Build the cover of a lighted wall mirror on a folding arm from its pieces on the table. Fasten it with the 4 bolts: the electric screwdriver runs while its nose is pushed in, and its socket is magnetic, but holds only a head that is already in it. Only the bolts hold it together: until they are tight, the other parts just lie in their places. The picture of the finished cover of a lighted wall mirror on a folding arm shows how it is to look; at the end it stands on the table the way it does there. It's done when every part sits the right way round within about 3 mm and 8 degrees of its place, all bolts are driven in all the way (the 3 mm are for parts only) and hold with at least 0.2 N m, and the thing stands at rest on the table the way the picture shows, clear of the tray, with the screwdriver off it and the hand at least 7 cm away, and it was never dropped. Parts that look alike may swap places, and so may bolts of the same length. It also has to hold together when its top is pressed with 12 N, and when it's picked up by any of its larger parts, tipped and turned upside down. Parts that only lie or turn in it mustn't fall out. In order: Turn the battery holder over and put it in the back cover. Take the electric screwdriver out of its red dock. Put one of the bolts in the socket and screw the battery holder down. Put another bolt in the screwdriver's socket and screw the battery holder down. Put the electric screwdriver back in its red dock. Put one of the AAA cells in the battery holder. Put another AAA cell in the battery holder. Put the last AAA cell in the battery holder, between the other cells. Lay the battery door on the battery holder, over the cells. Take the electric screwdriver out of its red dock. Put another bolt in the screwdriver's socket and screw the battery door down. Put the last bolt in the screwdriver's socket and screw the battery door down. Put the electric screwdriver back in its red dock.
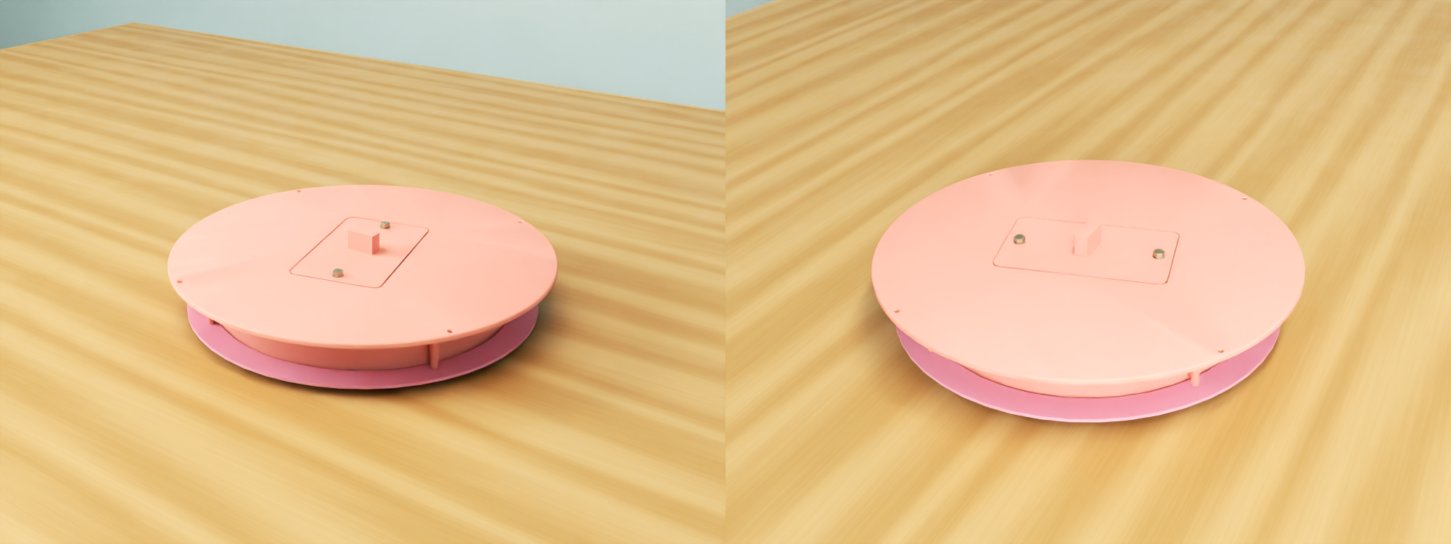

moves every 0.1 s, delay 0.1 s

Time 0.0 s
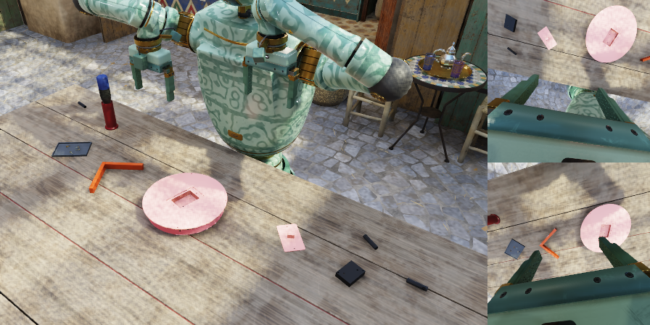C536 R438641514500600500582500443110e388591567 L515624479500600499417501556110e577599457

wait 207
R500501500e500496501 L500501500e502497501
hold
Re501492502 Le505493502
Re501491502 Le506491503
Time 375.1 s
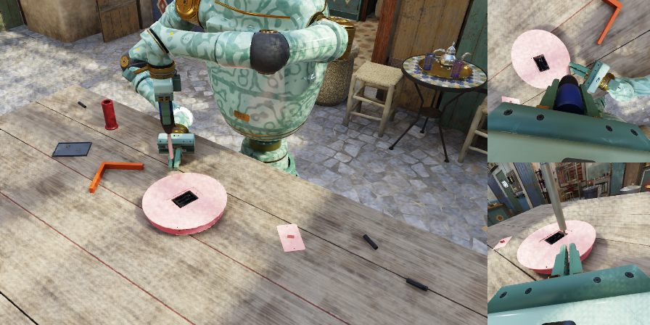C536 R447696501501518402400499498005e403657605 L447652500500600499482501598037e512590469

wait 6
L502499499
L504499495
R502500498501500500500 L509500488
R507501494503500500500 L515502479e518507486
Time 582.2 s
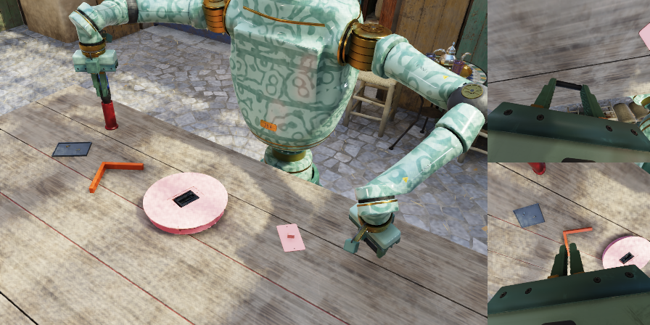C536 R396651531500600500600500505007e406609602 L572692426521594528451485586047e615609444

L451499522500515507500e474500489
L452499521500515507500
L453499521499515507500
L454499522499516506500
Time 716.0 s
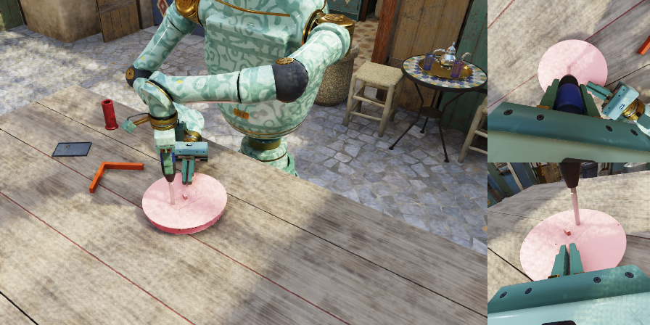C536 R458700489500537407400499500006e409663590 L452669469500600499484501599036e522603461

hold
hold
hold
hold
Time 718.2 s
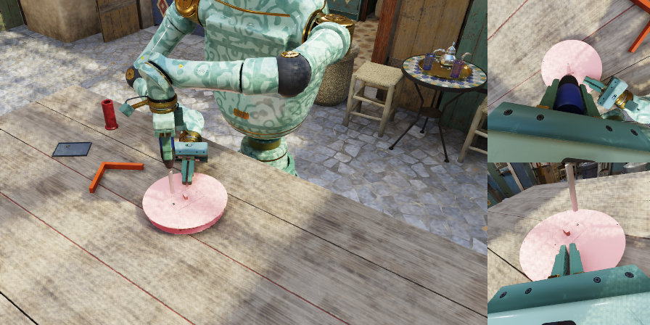C536 R458700489500536407400499500006e410663590 L452657470500600499484501599036e524598461

R492483504504501498500 L500489500
R484479510508502496500 L501495501
R472486518513504494500
R461497524517505493500
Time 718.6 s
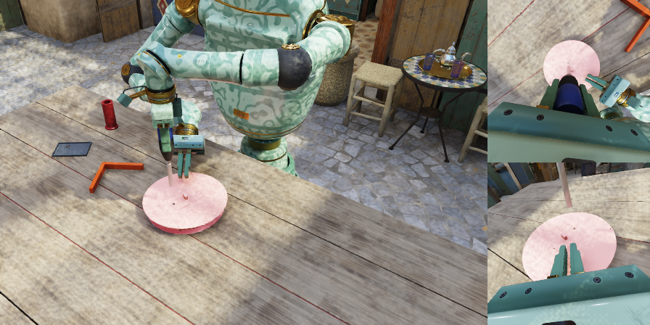C536 R455694491500542409400502501007e405659591 L452652469500600499484501599036e524595461

R456502527519506493500
R456503528519507492500
R457503527519507492500
R456502526519507493500
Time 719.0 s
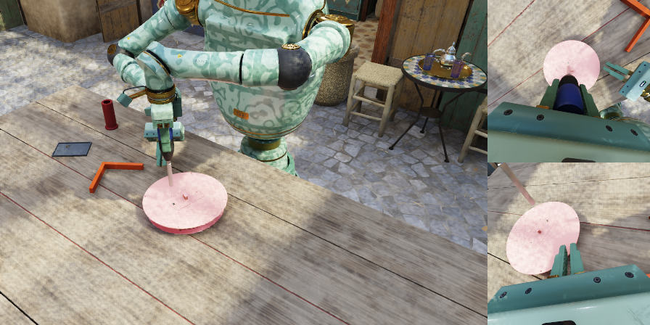C536 R437694502498565424401511512007e393645599 L452652469500600499484501599036e524595461

R456502526519507494500
R455503528519508494500
R454504529519509495500
R455503528519509495500
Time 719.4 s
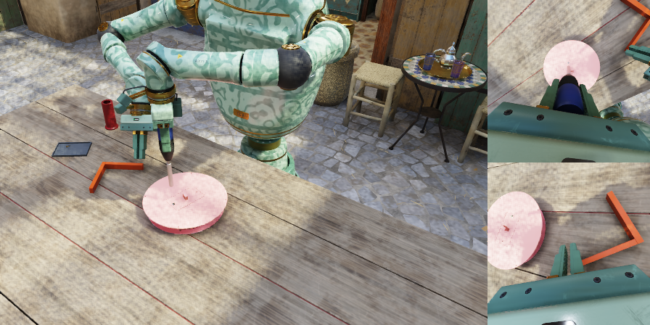C536 R418695514498583445405515526007e387630606 L452652469500600499484501599036e524595461

R454502528519510496500
R454502530519510497500
R455501530519509497500
R456499529519509497500
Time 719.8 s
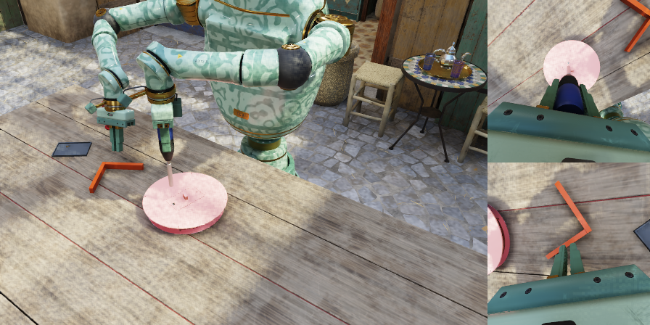C536 R399696526497595469410511543007e385622610 L452652469500600499484501599036e524595461

R456499529517509498500
R455499530514507499500
R455499529510505499500
R455499527507504499500
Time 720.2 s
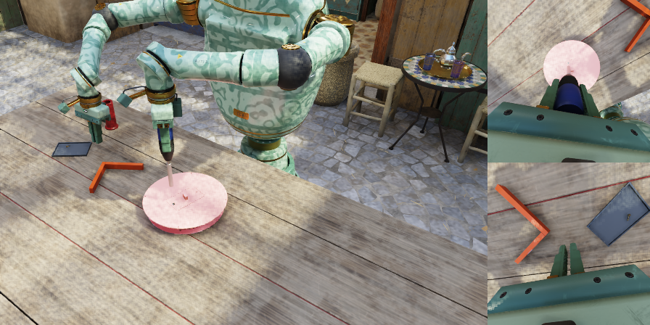C536 R380695539499600493416503555007e384618610 L452652469500600499484501599036e524595461

R455500526504502500500
R456502525
R463512521
R472524516e500506495
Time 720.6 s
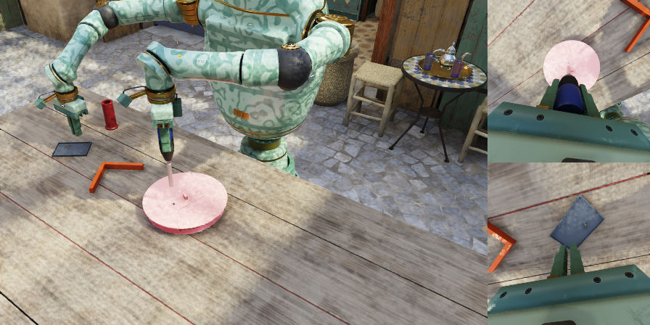C536 R360695550500600500418500558007e384617613 L452652469500600499484501599036e524595461

R484526509
R495519503
R501511500
hold
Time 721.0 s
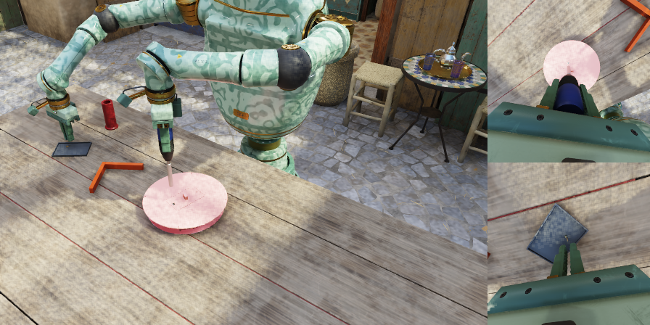C536 R352706554500600500418500558007e384621610 L452652469500600499484501599036e524595461

R501500500
hold
hold
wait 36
R500499500500500500505
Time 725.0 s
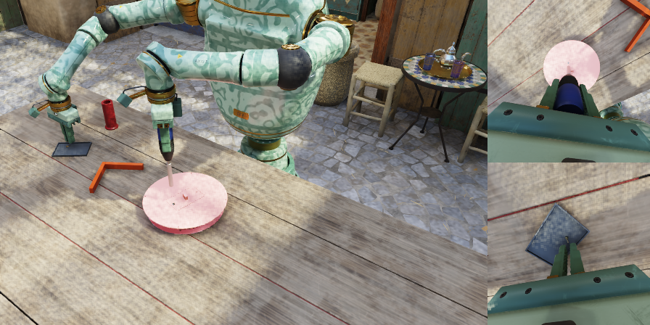C536 R353706554499600500418500558007e384621610 L452652469500600499484501599036e524595461

R499501497
R497502494
R496505493
R496507495500499500500
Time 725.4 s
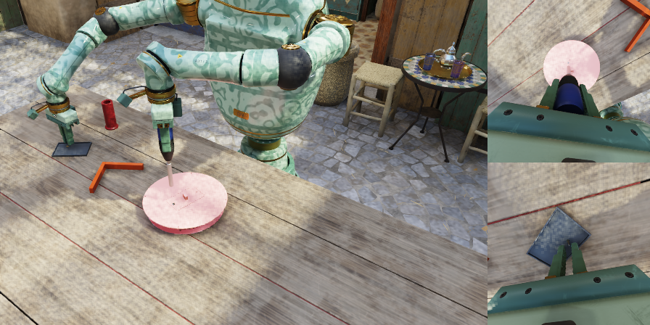C536 R351707552499600500418500558012e384621609 L452652469500600499484501599036e524595461

R498507497
R499505499
R500503500500500500503
hold
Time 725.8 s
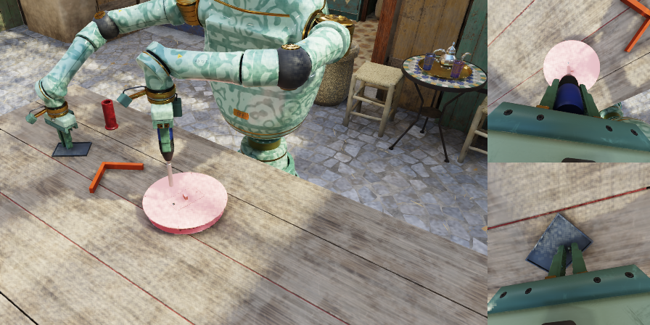C536 R351710551500600500418500557015e385624605 L452652469500600499484501599036e524595461

R500499501500500500495
R500499501500500500485
R500499500
hold
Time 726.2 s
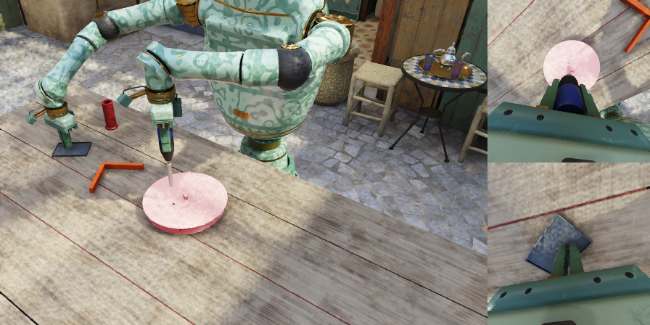C536 R350710551500600500418500557006e385624605 L452652469500600499484501599036e524595461

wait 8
R500498500
R499496498
R498497495
R498499494
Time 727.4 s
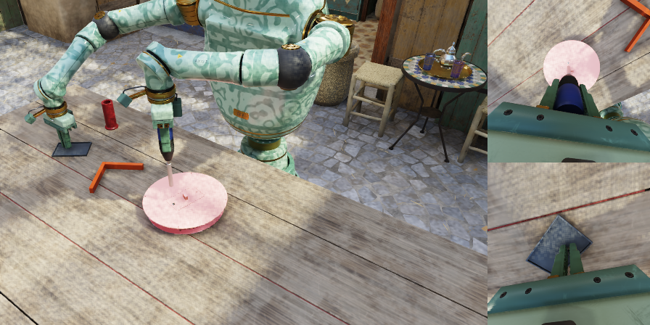C536 R350709550500600500418500557006e385624605 L452652469500600499484501599036e524595461

R499501495
hold
R500501500
R500500501500500501515
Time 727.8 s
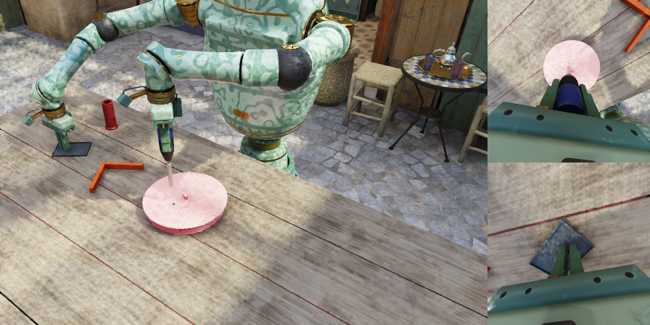C536 R349710548500600500418500557006e385624602 L452652469500600499484501599036e524595461

R500500500500500500504
hold
R501499500
hold
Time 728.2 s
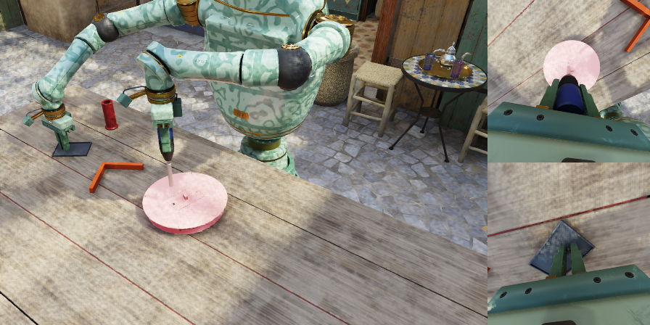C536 R349710548500600500418500557010e385625602 L452652469500600499484501599036e524595461

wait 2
R500496501
R501493502
R503492505
R506493508500500500503
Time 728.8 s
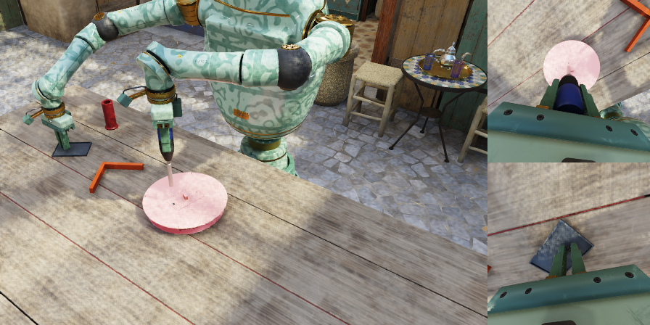C536 R349709548500600500418500557010e384624603 L452652469500600499484501599036e524595461

R507494508
R507496508500500500497
hold
R502499502
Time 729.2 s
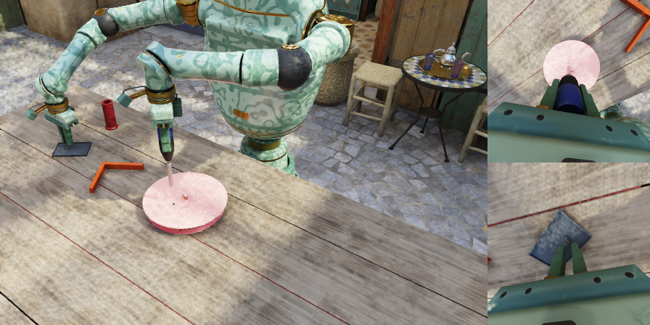C536 R352706552500600500418500557013e384622608 L452652469500600499484501599036e524595461

hold
hold
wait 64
R499501500
R498502499499499500500
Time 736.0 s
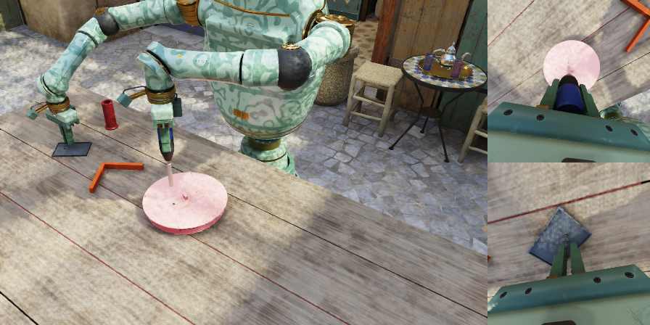C536 R352706552500600500418500557009e384622608 L452652469500600499484501599036e524595461

R498503497499498500500
R498503497500498500500
R499503498
R499504500500499501500
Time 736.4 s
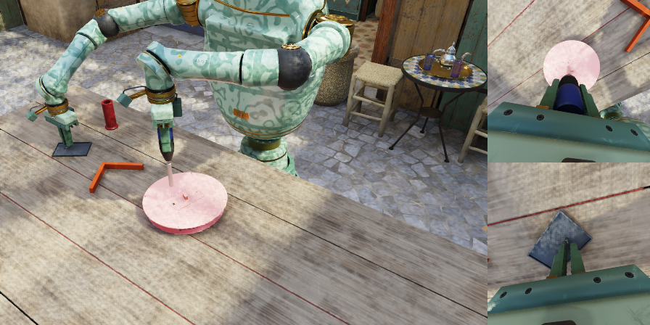C536 R351708551500600500416500555009e385623606 L452652469500600499484501599036e524595461

R500504501
R501504500
R501504499
R500504500
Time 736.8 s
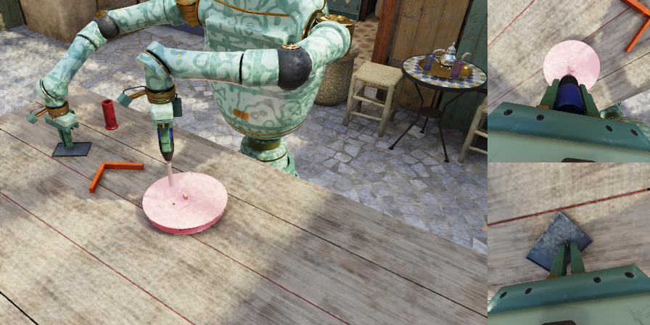C536 R351710551499600500416500554009e385624606 L452652469500600499484501599036e524595461

R500499500
hold
hold
R501499501
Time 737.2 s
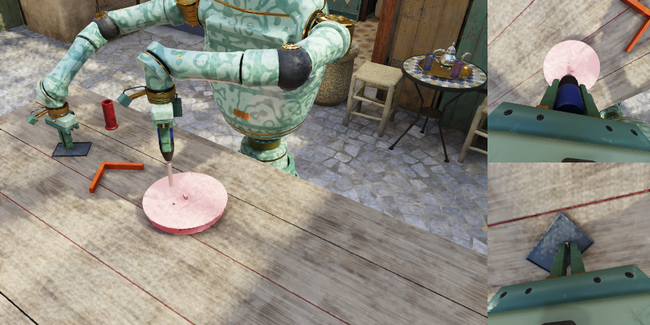C536 R351710550499600500416500554009e385624606 L452652469500600499484501599036e524595461

hold
hold
hold
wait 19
R500500501500500500491
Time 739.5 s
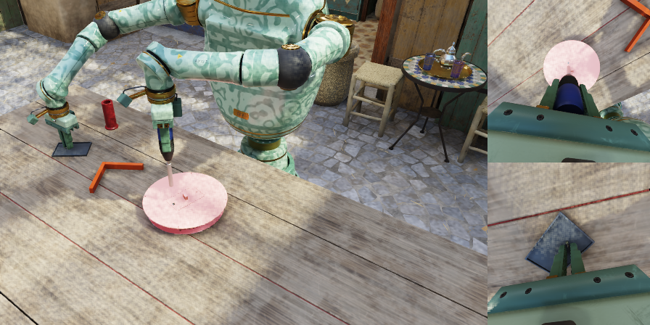C536 R351710551499600500416500554009e385624606 L452652469500600499484501599036e524595461

hold
hold
hold
hold
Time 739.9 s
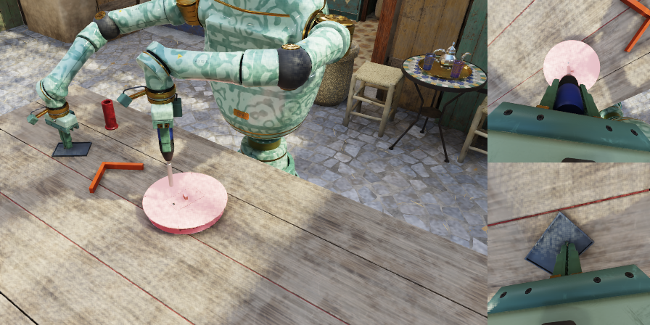C536 R351710551499600500416500554002e385624606 L452652469500600499484501599036e524595461

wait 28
R501496500
R501490501
R502480500
R505468499
